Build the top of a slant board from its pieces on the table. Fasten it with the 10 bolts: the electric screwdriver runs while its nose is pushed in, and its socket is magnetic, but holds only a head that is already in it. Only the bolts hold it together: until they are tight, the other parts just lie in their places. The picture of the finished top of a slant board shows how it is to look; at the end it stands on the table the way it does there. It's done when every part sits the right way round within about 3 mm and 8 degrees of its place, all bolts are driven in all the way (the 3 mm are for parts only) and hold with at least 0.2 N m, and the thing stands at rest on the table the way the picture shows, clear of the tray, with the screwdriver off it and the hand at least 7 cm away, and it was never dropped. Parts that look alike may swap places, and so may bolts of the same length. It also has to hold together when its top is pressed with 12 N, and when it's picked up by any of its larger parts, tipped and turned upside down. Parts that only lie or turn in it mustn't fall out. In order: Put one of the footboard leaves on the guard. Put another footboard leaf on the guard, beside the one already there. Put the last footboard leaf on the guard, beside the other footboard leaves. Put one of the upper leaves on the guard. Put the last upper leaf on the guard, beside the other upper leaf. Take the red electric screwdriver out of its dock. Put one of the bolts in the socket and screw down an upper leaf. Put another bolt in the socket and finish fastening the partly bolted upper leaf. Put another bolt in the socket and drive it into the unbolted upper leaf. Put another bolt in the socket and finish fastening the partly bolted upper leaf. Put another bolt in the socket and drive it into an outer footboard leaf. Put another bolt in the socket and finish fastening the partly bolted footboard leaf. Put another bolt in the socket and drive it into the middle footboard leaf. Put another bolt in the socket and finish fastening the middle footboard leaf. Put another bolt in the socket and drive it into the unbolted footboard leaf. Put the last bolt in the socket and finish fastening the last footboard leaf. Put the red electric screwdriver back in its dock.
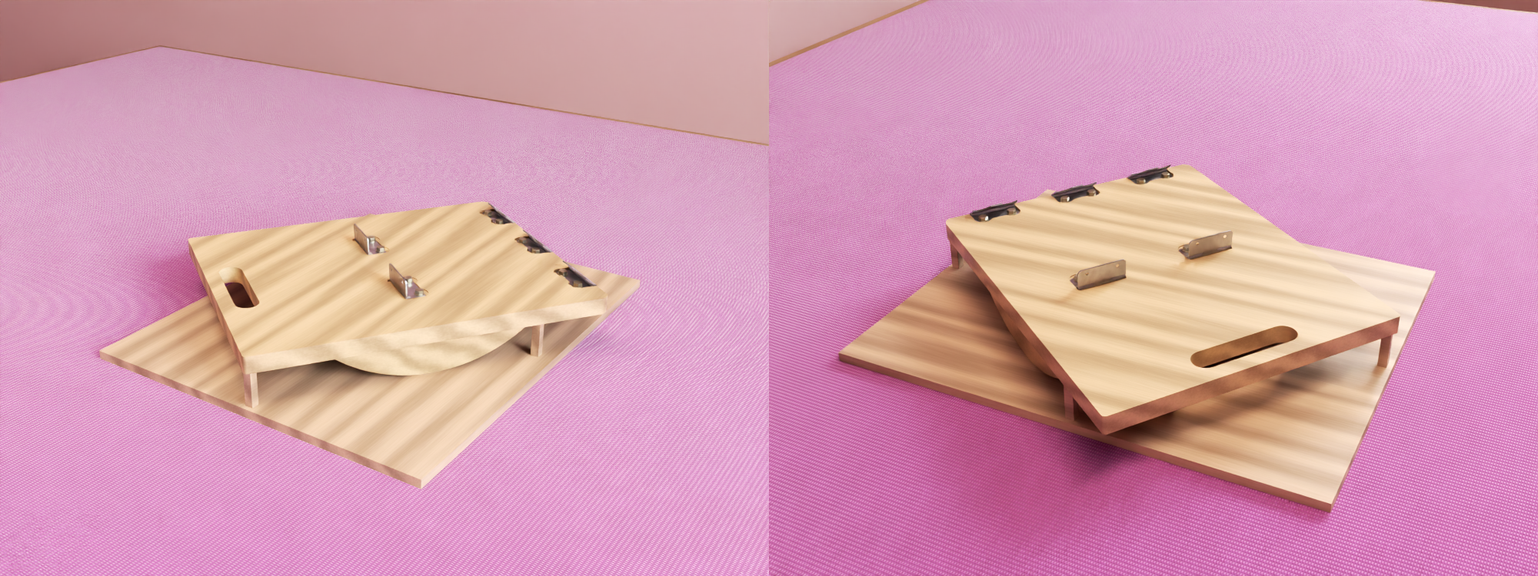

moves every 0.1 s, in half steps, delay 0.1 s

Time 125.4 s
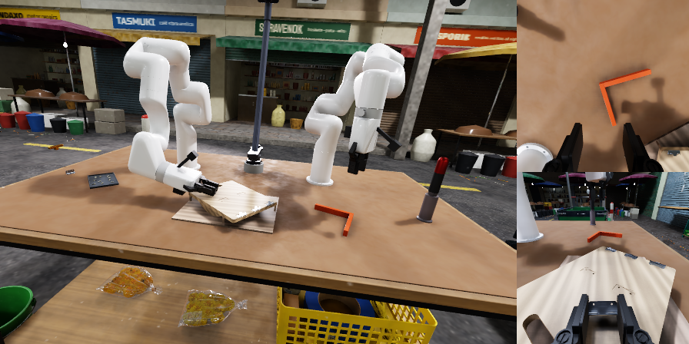C519 R467584441596524489489500401032e416473494 L584554434500600500430500429046e614466533

R498500501501500502511
hold
hold
hold
hold
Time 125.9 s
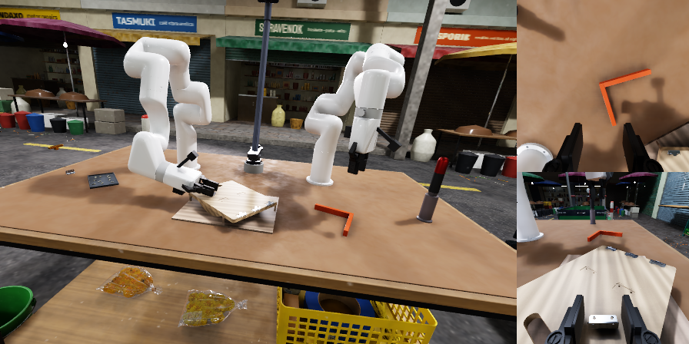C519 R467584441596525489489501401043e416473494 L584554434500600500430500429046e614466533

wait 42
R500500500500500500503
R500496500499500503500
R501494502501500509500
R503494501502500520500
R503498501503500533500
R502498499504500545500
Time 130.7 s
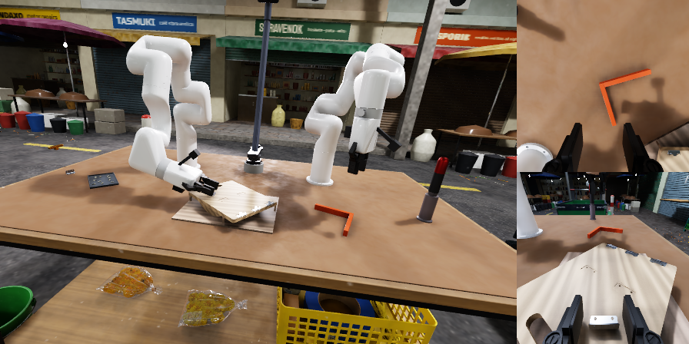C519 R467583441594532490489501401046e417470498 L584554434500600500430500429046e614466533

R501500502504500553500
R500500500505500558500
R500500500507500561500
R499500498507500561500
R499500498506500560500
